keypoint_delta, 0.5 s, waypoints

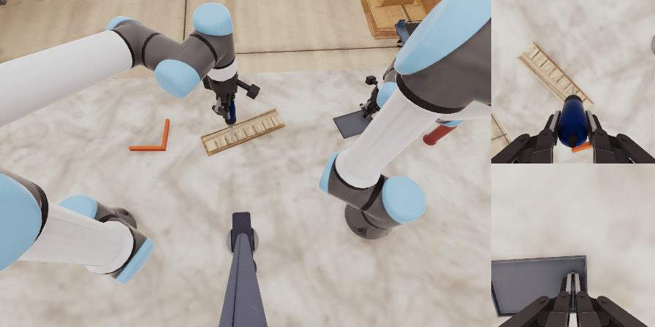R 478 813 578, 0 100 0, 97 0 26, 2. L -51 618 462, 5 100 -1, -34 1 -94, 36. Camera 841, 0 91 41, 100 0 0

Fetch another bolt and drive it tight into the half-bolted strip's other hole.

R500501500504500501496500499 L500501500503499509497499491
